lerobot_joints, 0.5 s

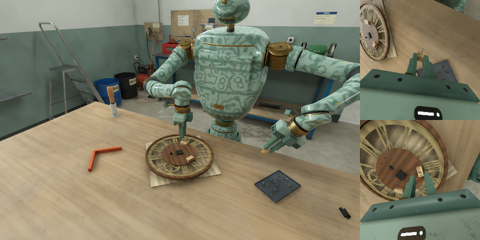R joints 66 20 -68 100 107 -129 14, 456 -64 93, -1 1 -100, -98 -22 1, 23. L joints 68 80 -78 113 126 -70 57, 398 304 108, 0 -51 -86, -25 83 -49, 15. Torso joints 288. Base. Camera 1098 306 578, -75 -45 -49, -51 86 -1
{"right_j1.pos": 65.8, "right_j2.pos": 20.1, "right_j3.pos": -67.7, "right_j4.pos": 99.9, "right_j5.pos": 107.1, "right_j6.pos": -129.0, "right_j7.pos": 13.8, "right_grip.pos": 21, "left_j1.pos": 67.8, "left_j2.pos": 79.6, "left_j3.pos": -77.9, "left_j4.pos": 113.1, "left_j5.pos": 125.7, "left_j6.pos": -70.0, "left_j7.pos": 56.7, "left_grip.pos": 14, "t1.pos": 288.5, "forward.pos": 0.0, "left.pos": 0.0, "turn_left.pos": 0.0}

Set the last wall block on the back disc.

{"right_j1.pos": 66.8, "right_j2.pos": 21.3, "right_j3.pos": -67.7, "right_j4.pos": 101.8, "right_j5.pos": 108.2, "right_j6.pos": -129.2, "right_j7.pos": 15.3, "right_grip.pos": 26, "left_j1.pos": 71.1, "left_j2.pos": 68.6, "left_j3.pos": -81.1, "left_j4.pos": 116.2, "left_j5.pos": 125.6, "left_j6.pos": -57.7, "left_j7.pos": 82.7, "left_grip.pos": 0, "t1.pos": 286.5, "forward.pos": 0.0, "left.pos": 0.0, "turn_left.pos": 0.0}
